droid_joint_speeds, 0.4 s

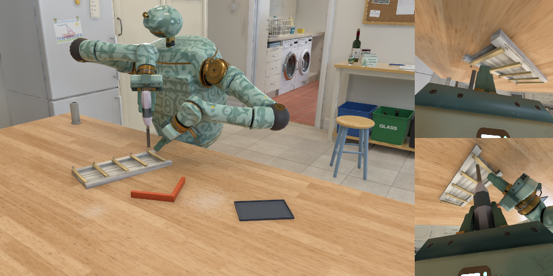R joints 123 1 -86 112 104 -94 103, 435 132 952, 41 33 -85, -64 77 0, 33. L joints 43 68 -33 132 110 -71 -8, 437 182 818, 16 -65 -74, 97 23 0, 0. Torso joints 169. Base. Camera 1323 1032 1286, -77 -55 -33, -58 81 1

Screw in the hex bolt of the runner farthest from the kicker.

[0.00, 0.01, 0.00, 0.02, -0.01, 0.00, 0.01, 0.79, -0.02, -0.01, -0.01, -0.01, -0.03, 0.01, -0.01, 1.00, 0.000, 0.000, 0.000, 0.000]
